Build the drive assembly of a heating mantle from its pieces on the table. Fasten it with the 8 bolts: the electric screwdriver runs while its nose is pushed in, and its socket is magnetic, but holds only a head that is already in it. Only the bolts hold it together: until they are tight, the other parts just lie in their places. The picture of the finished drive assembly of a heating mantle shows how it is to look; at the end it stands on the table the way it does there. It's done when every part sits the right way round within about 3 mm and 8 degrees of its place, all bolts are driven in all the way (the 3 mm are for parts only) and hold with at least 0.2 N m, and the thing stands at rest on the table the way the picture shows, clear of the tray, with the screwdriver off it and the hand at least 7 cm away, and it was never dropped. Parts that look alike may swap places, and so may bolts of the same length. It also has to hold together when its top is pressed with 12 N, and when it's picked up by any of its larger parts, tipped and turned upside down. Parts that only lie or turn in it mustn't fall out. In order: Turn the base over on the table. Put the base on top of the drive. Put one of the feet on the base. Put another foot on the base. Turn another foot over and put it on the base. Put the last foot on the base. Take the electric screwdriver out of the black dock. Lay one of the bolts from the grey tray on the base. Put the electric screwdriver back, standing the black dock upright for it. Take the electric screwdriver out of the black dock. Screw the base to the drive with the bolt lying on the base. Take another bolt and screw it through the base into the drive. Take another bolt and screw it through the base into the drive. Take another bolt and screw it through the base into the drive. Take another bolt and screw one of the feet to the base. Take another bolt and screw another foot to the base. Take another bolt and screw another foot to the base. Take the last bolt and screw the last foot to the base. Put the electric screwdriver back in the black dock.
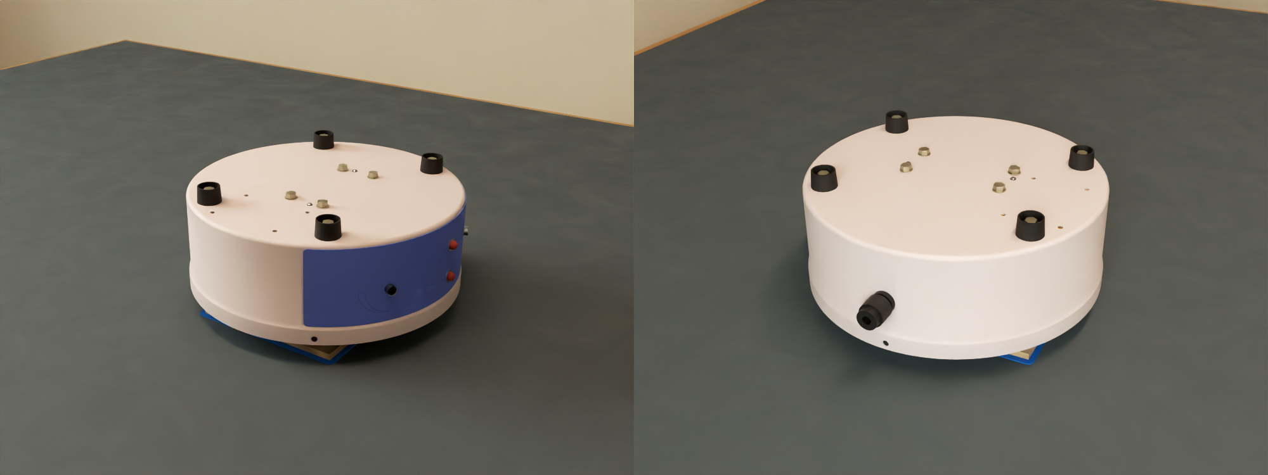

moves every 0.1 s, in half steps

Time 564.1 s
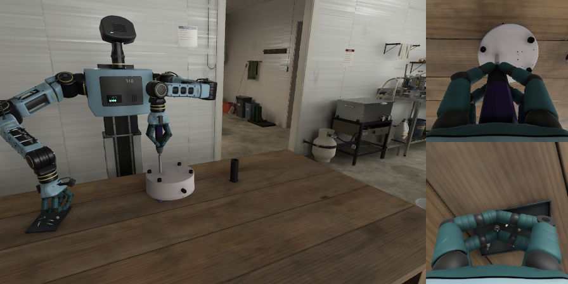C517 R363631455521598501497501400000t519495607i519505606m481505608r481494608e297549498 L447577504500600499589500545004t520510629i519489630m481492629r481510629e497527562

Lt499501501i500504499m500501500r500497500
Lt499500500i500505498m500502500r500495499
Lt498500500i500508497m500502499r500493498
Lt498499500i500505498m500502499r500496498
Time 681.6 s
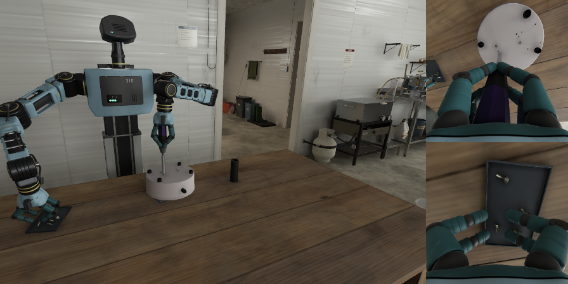C517 R352631442493598520597502526023t519480609i519520609m481520609r481481609e312548491 L452575498491600495599509512000t520507628i519492629m481493629r481508629e497534564

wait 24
L500498502
L500502502
L499504504
hold
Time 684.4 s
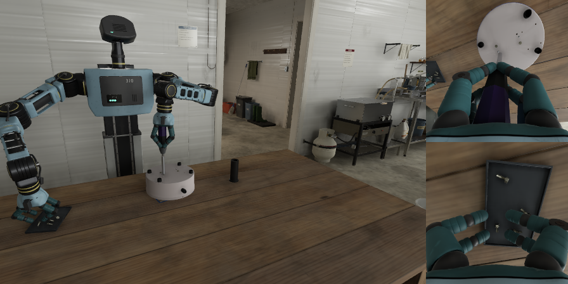C517 R352631442493598520597502526023t519480609i519520609m481520609r481481609e312548491 L452576498491600496599509512000t520507628i519492629m481493629r481508629e497534564

hold
L500498502
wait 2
Rt500501500i500499500m500498500r500502500 L500500502
R500504502t500505500i500495500m500495500r500505500 L500502502
R500514502m500495500r500505500 L500504502
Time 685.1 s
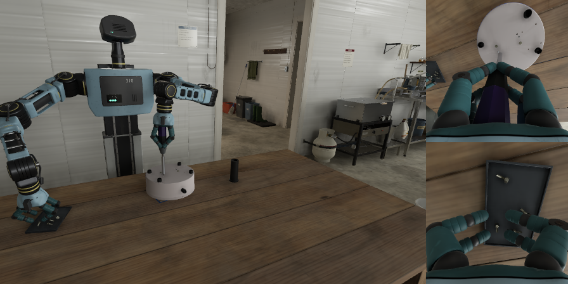C517 R352631442493598520597502526022t519481609i519519609m481519609r481481609e312548491 L452576498492600495599509512000t520507628i519492629m481493629r481508629e497534564

R500520502t500505500i500495500m500495500r500505500 L502506502
R502520502498500500500t500505500i500495500m500495500r500505500
R502514502t500502499i500497499m500497499r500503499
Rt500503498i500495497m500495497r500505497 L499504504
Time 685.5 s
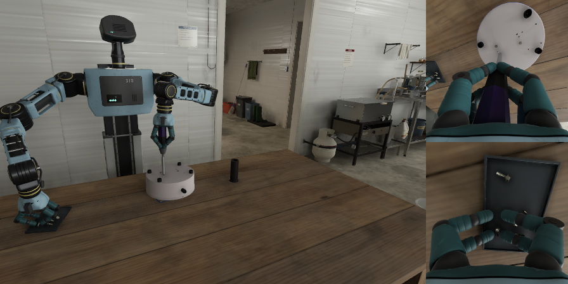C517 R352634442493598519597502526009t519488609i519513609m481512609r481488609e313550491 L452576498491600495599509512000t520507628i519492629m481493629r481508629e497534564

R500502502t500505497i500492495m500493496r500507496 L500506502
Rt500505497m500493496r500507496
R500496502t500503499i500496498m500496498r500504498 L500506502
Rt500503499i500497499m500496499r500504499
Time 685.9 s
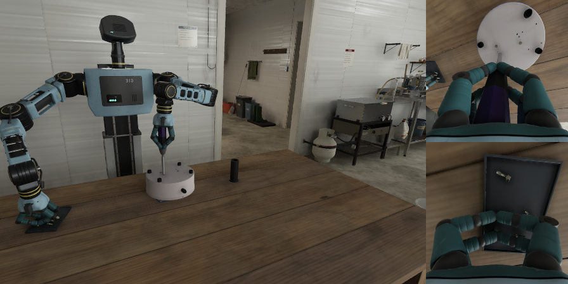C517 R352635442493598519597502526000t519492606i519506605m481506605r481494605e313550491 L452577498492600495599509512000t520507628i519492629m481493629r481508629e497534564

Rt500502500
Rt500503499i500496499m500496499r500504499 L502506502
R502500502t500503499
Rm500495497r500505497
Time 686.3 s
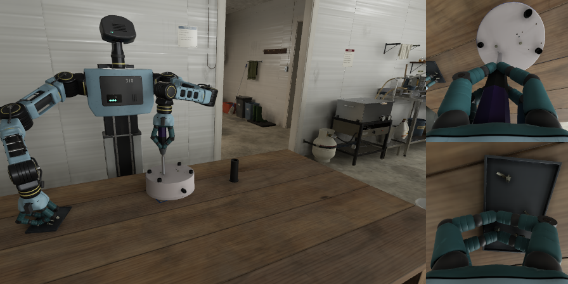C517 R352634442493598519597502526000t519493607i519505606m481506607r481494607e313550491 L452577498492600495599509512000t520507628i519492629m481493629r481508629e497534564

Ri500496498 L500506502
hold
L500506502
Rr500505497
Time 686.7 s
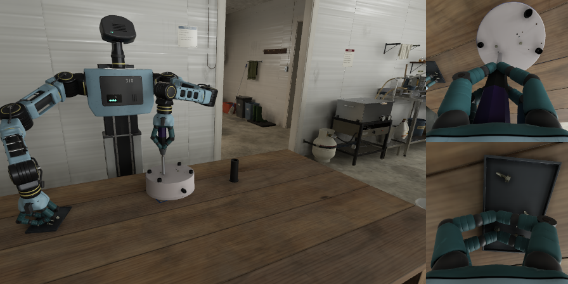C517 R352634442493598519597502526000t519493607i519505606m481506607r481494607e313550491 L452577498492600495599509512000t520507628i519492629m481493629r481508629e497534564

L502506502
hold
Rt500504498i500495497m500494496r500506496 L502506502
R500492500t500506496i500492494m500491493r500510493 L499506504
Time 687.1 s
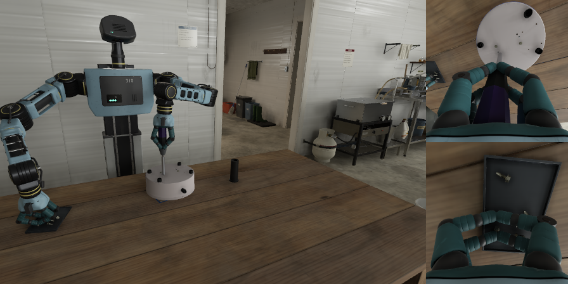C517 R352634442493598519597502526000t519494607i519505606m481506607r481494607e313550491 L452577498491600495599509512000t520507628i519492629m481493629r481508629e497535564

R500484500t500506495i500491493m500490492r500510492
R502476500m500490492 L500506502
R502476502
L502506502
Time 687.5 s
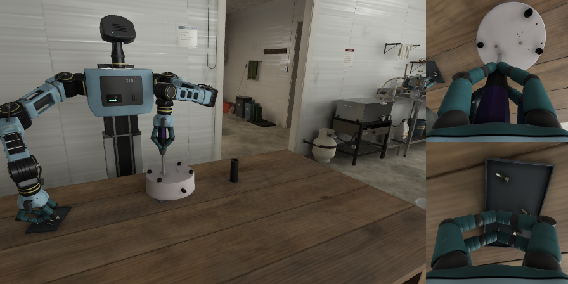C517 R352632442493598519597502526000t519494607i519505606m481506607r481495607e312549491 L452578498492600495599509512000t520507628i519492629m481493629r481508629e497535564

L501506504
hold
L500506502
L500506502
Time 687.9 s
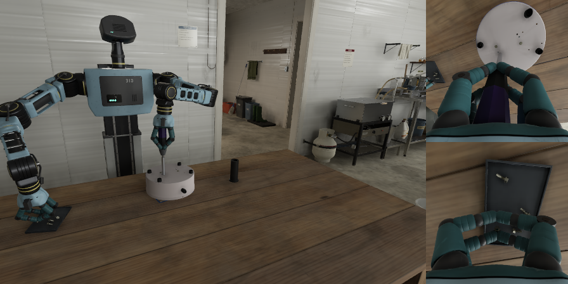C517 R352631442493598519597502526000t519494607i519505606m481506607r481495607e312548491 L452578498491600495599509512000t520507628i519492629m481493629r481508629e497535564

hold
L501506504
L501508504
hold
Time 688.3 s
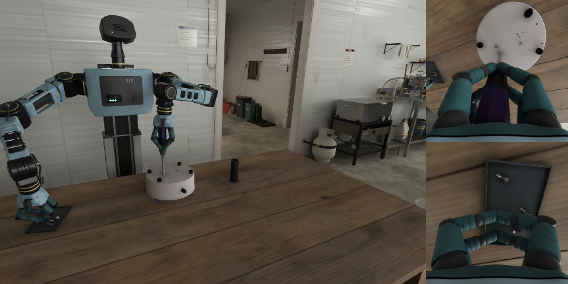C517 R352631442493598519597502526000t519494607i519505606m481506607r481495607e312548491 L452578498492600495599509512000t520507628i519492629m481493629r481508629e497535564

hold
hold
hold
L499506504
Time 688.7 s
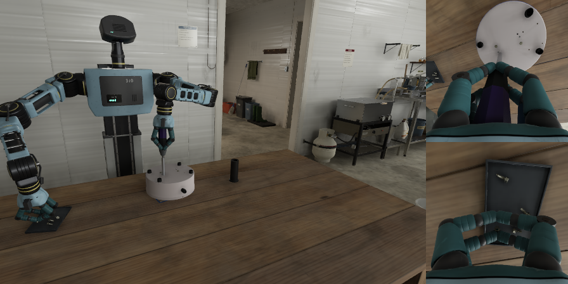C517 R352631442493598519597502526000t519494607i519505606m481506607r481495607e312548491 L452578498492600495599509512000t520505628i519492629m481495628r481509629e497535564

Lr500478488
L502508502t498489495
hold
hold
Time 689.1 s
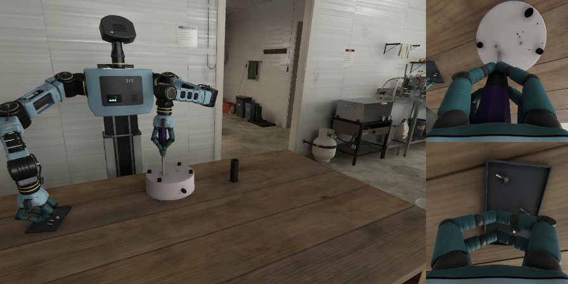C517 R352631442493598519597502526000t519494607i519505606m481506607r481495607e312548491 L452578498492600495599509512000t520505628i519492629m481494629r481509629e497535564

L499506504i500523488r500478488
hold
Lm500519489
L501508504i500523487
hold
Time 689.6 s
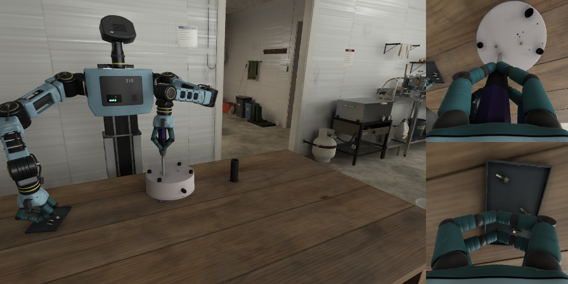C517 R352631442493598519597502526000t519494607i519505606m481506607r481495607e312548491 L452578498492600495599509512000t520506628i519492629m481494629r481509629e497535564

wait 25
L502508502t499491495i500520489m500517490r500480489
Lt499499499i500509495m500506496r500491496
Lt499509502i500495500m500492501r500505501
Lt498513503i500490501m500488502r500510502
Lt498514503i500489502m500487503r500511502
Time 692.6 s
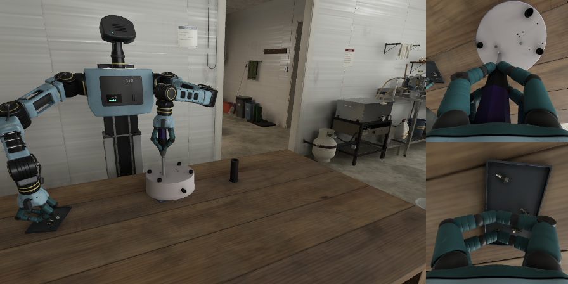C517 R352631442493598519597502526000t519494607i519505606m481506607r481495607e312548491 L452579498492600495599509512005t520511629i519489629m481491629r481511629e497535564

Lt498512503i500488503m500486503r500511502
Li500491502m500487502r500505501
Lt499500500i500498500m500496500r500501500
Lt500497500i500501500m500501500r500499500
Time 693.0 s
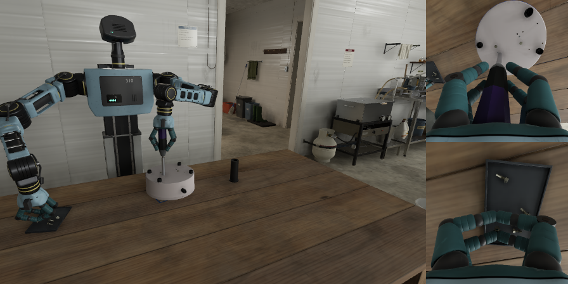C517 R352631442493598519597502526000t519494607i519505606m481506607r481495607e312548491 L452579498492600495599509512027t518522632i519479631m481478631r481520631e497535564

Li500503500m500504500
Li500502500
Lr500499500
L499504504
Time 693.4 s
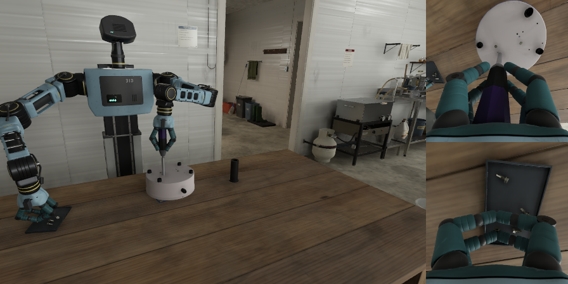C517 R352631442493598519597502526000t519494607i519505606m481506607r481495607e312548491 L452579498492600495599509512021t518519632i519481631m481481631r481519631e497535564

L499500504
L501496504i500501500r500499500
L501492504
L501492504502494498500
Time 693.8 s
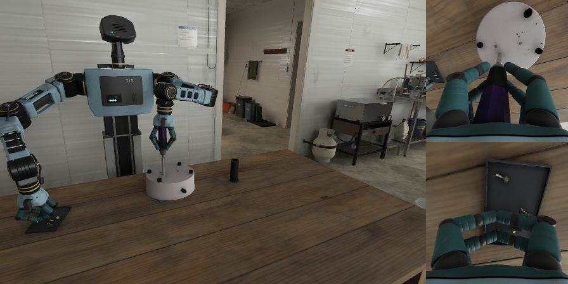C517 R352631442493598519597502526000t519494607i519505606m481506607r481495607e312548491 L452578498492600495599509512021t518519632i519481631m481481631r481518631e497535564

L500496502503484494500
L500498502506476491500t500499499
L498500502506472489500
R500498502 L497500504506478489500
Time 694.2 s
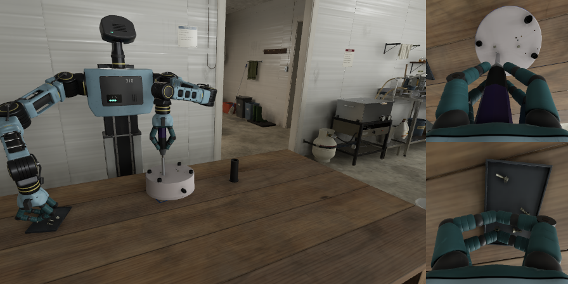C517 R352631442493598519597502526000t519494607i519505606m481506607r481495607e311548491 L452577498496600498597504524020t518518631i519482631m481481631r481518631e495534562

L498502502
hold
L502502502498498500500
hold
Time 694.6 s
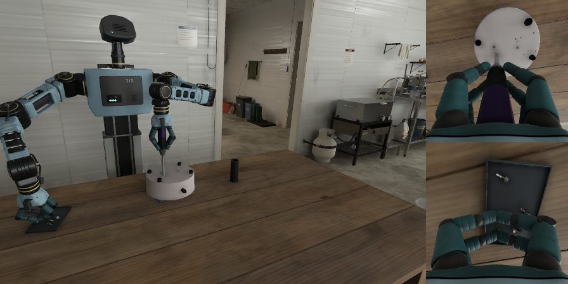C517 R352630442493598519597502526000t519494607i519505606m481506607r481495607e311548491 L452578498500600499596501529019t518518631i519482631m481481631r481518631e494534561

hold
hold
hold
hold
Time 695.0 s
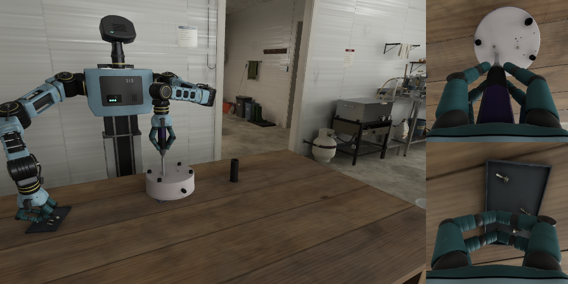C517 R352631442493598519597502526000t519494607i519505606m481506607r481495607e312548491 L452578498500600498596501530019t518518631i519482631m481481631r481518631e495534561

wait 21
Lt500497500i500503500m500503500r500497500
Lt500497499i500506498m500506498r500494498
Lt500491497i500516494m500515494r500485494
Lt500486494i500524489m500523489r500477489
Lt500489496i500520491m500518492r500481492
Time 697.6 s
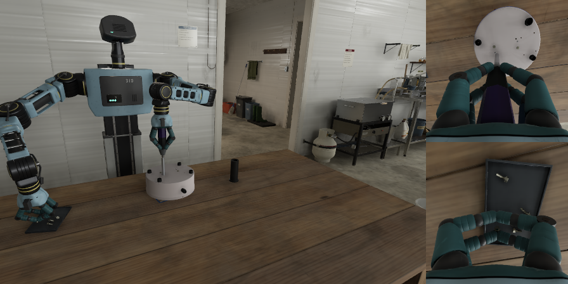C517 R352631442493598519597502526000t519494607i519505606m481506607r481495607e312548491 L452578498499600498596501530009t518512629i519487630m481488629r481512629e495534561

Lt500488495i500522489m500520490r500479490
Li500522488m500521489r500479489
Lt500488495i500523488
Lm500521489r500479489
hold
Lt499488495
Lm500521489
Li500523487r500478488
